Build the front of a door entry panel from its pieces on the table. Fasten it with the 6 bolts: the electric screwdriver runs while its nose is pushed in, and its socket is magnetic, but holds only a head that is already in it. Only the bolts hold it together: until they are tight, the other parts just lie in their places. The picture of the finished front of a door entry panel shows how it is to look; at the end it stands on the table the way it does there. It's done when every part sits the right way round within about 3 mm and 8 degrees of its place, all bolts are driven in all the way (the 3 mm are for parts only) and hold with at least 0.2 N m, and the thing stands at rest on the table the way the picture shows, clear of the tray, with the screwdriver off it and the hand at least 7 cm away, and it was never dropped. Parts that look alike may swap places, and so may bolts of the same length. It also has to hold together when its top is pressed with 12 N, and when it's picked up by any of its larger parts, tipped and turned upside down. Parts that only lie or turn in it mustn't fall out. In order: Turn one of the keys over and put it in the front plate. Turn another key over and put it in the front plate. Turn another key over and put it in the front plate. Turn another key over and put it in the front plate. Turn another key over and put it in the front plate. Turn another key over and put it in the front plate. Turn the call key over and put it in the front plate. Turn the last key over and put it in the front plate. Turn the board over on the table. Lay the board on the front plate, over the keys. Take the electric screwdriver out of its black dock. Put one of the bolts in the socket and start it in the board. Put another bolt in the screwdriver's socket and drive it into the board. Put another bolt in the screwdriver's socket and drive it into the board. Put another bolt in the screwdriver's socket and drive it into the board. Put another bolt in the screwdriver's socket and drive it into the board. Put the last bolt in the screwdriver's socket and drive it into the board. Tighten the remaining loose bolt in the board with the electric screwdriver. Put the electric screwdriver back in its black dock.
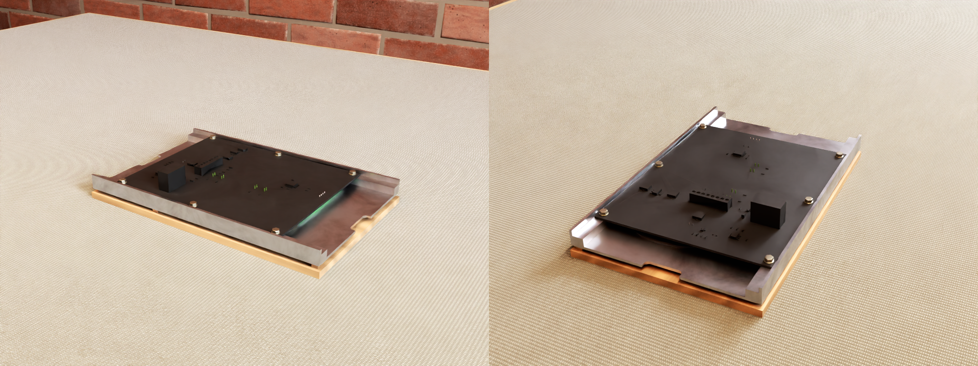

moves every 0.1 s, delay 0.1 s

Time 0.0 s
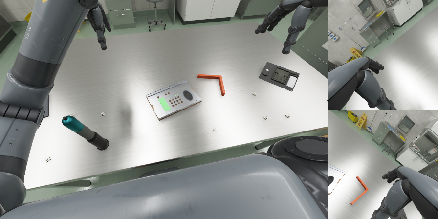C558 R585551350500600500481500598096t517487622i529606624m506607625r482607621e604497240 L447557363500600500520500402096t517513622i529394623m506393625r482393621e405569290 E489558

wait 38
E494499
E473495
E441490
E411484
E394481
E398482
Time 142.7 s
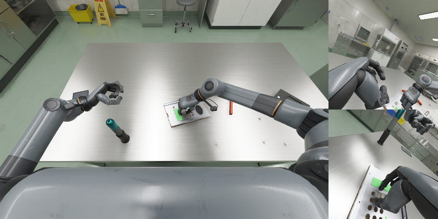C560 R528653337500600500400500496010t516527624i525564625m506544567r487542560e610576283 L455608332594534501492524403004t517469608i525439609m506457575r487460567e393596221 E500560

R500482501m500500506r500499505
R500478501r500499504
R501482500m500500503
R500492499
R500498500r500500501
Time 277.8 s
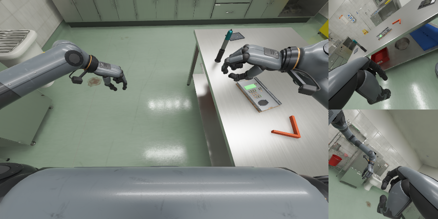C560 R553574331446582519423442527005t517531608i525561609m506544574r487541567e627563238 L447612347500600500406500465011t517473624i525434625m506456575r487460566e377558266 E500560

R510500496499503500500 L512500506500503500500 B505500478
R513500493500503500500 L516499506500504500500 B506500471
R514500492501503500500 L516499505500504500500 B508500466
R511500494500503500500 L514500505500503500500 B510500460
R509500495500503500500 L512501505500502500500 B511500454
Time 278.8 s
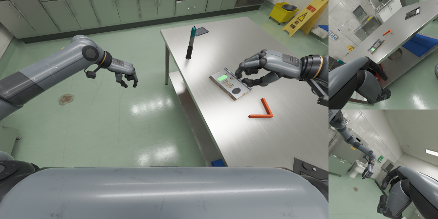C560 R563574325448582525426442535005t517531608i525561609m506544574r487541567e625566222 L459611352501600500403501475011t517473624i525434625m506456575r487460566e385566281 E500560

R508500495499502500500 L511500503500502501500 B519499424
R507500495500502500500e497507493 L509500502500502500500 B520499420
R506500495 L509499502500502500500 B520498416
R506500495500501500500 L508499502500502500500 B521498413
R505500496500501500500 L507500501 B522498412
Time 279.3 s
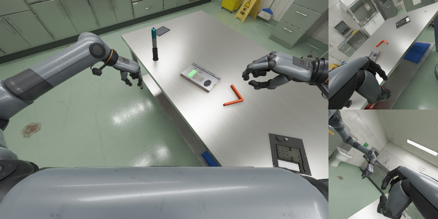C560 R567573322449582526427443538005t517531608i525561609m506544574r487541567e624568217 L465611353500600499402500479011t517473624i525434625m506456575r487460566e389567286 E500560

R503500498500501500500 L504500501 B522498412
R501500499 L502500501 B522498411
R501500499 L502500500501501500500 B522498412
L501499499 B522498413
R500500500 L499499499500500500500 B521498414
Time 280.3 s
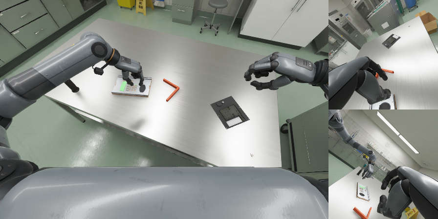C560 R567573322449582526428443538005t517531608i525561609m506544574r487541567e624567218 L465611353500600500402500479011t517473624i525434625m506456575r487460566e388567284 E500560

R495500504 L492500497500498500500 B516498436
R493500504500498500500 L491500496500498500500 B515498442
R492500504500498500500 L490499496500498500500 B514498447
R491499505501498500500 L489499496500497500500 B513498453
R491500506500497500500 L488500497500497500500 B511499459
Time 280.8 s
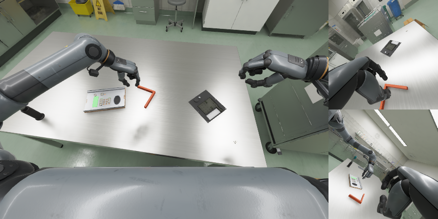C560 R564573325448582524426443536005t517531608i525561609m506544574r487541567e625566224 L460611352500600500403500475011t517473624i525434625m506456575r487460566e384565279 E500560

R491500506500497500500 L488500496500497500500 B509499466
R490499505500497500500 L487500495500497500500 B507499471
R490499504 L488500495 B506499477
R490499505500498500500 L488500495500498500500 B504499484
R489500506500497500500 L487500495500497500500e493490489 B502499491
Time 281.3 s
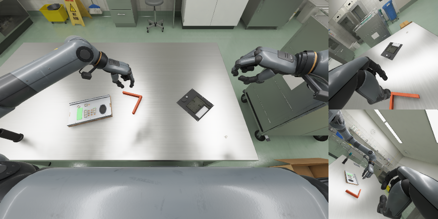C560 R559573328447582521425443532005t517531608i525561609m506544574r487541567e627564231 L454611350500600500405500470011t517473624i525434625m506456575r487460566e380562271 E500560

R489500506501497500500 L486500495500497500500
R490500504501497500500 L488500495500497500500
R493499503500498500500 L492499496
R497499502 L496500497500499500500
R499500501 L499500499
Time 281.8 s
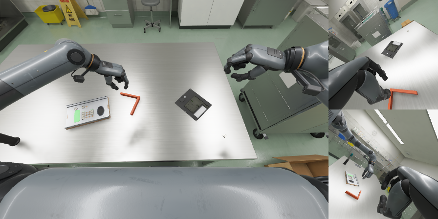C560 R554573330446582519423443528005t517531608i525561609m506544574r487541567e628563237 L448611347500600500406500465011t517473624i525434625m506456575r487460566e377559266 E500560

L499500500
hold
R499500500
hold
hold
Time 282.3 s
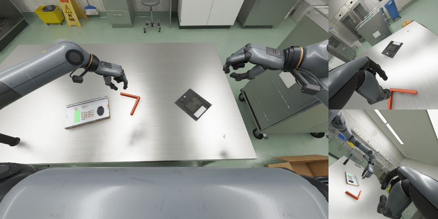C560 R553573331446582519423443528005t517531608i525561609m506544574r487541567e627563237 L447611347500600500406500465011t517473624i525434625m506456575r487460566e377558266 E500560

B500500500
hold
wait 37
R501506499
R504516497499499498500
R506530496498499496500
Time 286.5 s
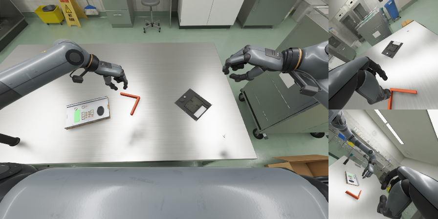C560 R554578330447583518422444528005t517531608i525561609m506544574r487541567e627564236 L448611347500600500406500465011t517473624i525434625m506456575r487460566e377558266 E500560

R507541495497498495500
R508548494496498493500
R510551494496498492500
R511552494497498492500
R511551494497498491500
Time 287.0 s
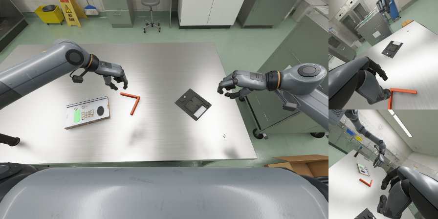C560 R559603327457589511415455528005t517531608i525561609m506544574r487541567e627565235 L448611347500600500406500465011t517473624i525434625m506456575r487460566e377558266 E500560

R510550493497498490500
R509550492497497489500e499505505
R510551491497497488500
R511551490497498487500
R512546490497498486500
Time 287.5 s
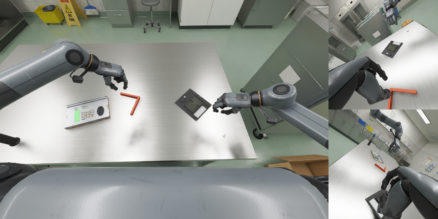C560 R565631322476597504407475526005t517531608i525561609m506544574r487541567e626567238 L447611347500600500406500465011t517473624i525434625m506456575r487460566e377558266 E500560

R512540490497498487500
R509533491498498488500
R507526492499499489500
R505519493499499491500
R503515495499499494500
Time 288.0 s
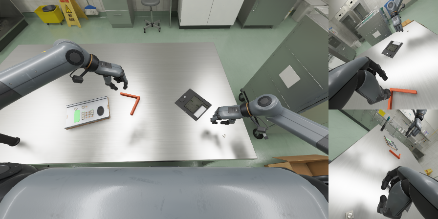C560 R571648317497600500403497524005t517531608i525561609m506544574r487541567e627567241 L447611347500600500406500465011t517473624i525434625m506456575r487460566e377558266 E500560

R502510497500500496500
R501504499
hold
hold
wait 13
R502500498500499500500t500501499i500499499
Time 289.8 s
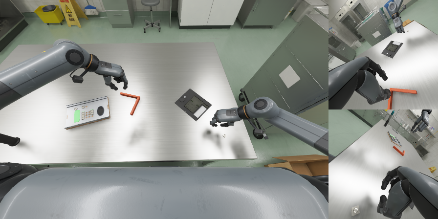C560 R572651317500600500403500524005t517531608i525561609m506544574r487541567e627567242 L447611347500600500406500465011t517473624i525434625m506456575r487460566e377558266 E500560

R507501492500497499500t501505498i500495497m500500499r500500499
R513502486500495498500t501510496i499490495m500500497r500500497
R516505482500495499500t502514494i499487493
R516508482500496500500t499498502i500503503m500500502r500500501
R515511485500497501500
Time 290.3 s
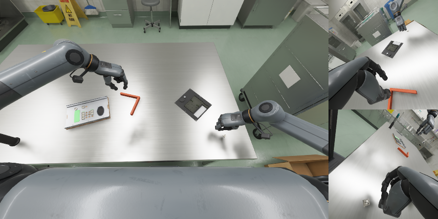C560 R578653310501600501401501516000t518540604i525552605m506543572r487541564e627564238 L447611347500600500406500465011t517473624i525434625m506456575r487460566e377558266 E500560

R512512490499498501500
R507512494499499501500t500497501i500503501
R503510497
hold
R500501500500499500500
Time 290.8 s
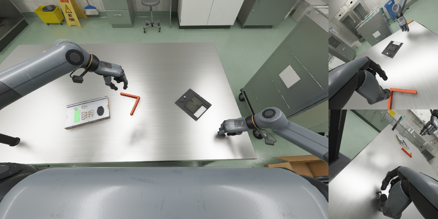C560 R582658306500600500401500515001t517534608i525559609m506544575r487541566e627566235 L447611347500600500406500465011t517473624i525434625m506456575r487460566e377558266 E500560

hold
hold
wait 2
R500501500
R500502499
R500504499
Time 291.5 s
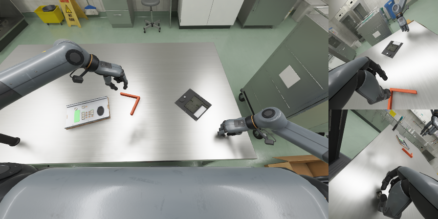C560 R582659307500600500401500514001t517534608i525559609m506544575r487541566e627567236 L447611347500600500406500465011t517473624i525434625m506456575r487460566e377558266 E500560

R500504499
R500503500
R500503500
hold
R500502500
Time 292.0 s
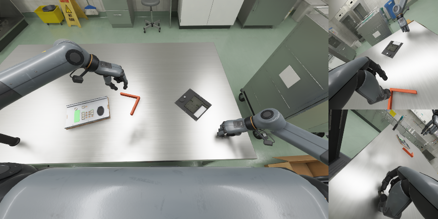C560 R582661306500600500401500514001t517534608i525559609m506544575r487541566e626568236 L447611347500600500406500465011t517473624i525434625m506456575r487460566e377558266 E500560

R500502500
R500500500
hold
hold
hold
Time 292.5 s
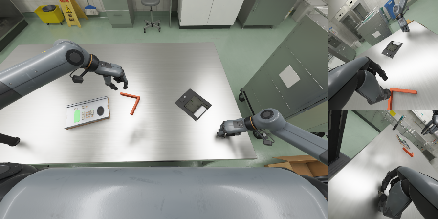C560 R582661306500600500401500514001t517534607i525559609m506544575r487541566e626568236 L448611347500600500406500465011t517473624i525434625m506456575r487460566e377558266 E500560

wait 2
Rt500502501i500498500
Rt500505500i500495500
Rt500505500
Rt500504500i500495500
Rt501501499i500498498m500500499
Rt501503498i500496497m500500497r500500498
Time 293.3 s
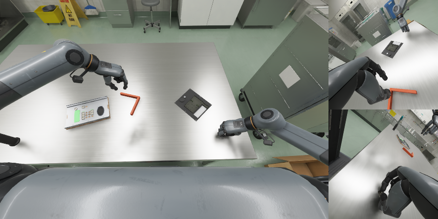C560 R582660307500600500401500514000t517536608i525556610m506544574r487541566e626568236 L448611347500600500406500465011t517473624i525434625m506456575r487460566e377558266 E500560

Rr500500497
Rt501505498i500495498m500500497
Ri500495497m500500497r500500497
Rt501506497i500494497m500500497r500500497
Rm500500497
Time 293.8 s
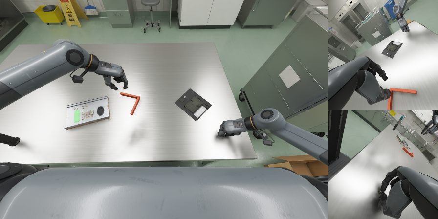C560 R582661307500600500401500514000t517536608i525556609m506544570r487541562e626568236 L448611347500600500406500465011t517473624i525434625m506456575r487460566e377558266 E500560

Rm500500497r500500497
Rm500500497
Rm500500497r500501497
Rm500500497
Rm500501498r500501498
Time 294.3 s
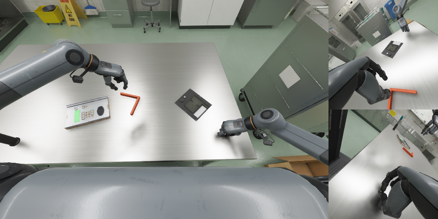C560 R582661306500600500401500514000t517536608i525556609m506544565r487542558e626568236 L448611347500600500406500465011t517473624i525434625m506456575r487460566e377558266 E500560

Rm500501498r500501499
Rr500501499
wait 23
R500500500
R500497499 L501498500499499500500
R499493499 L502497500498498499500
R497487500 L503498500498496499500
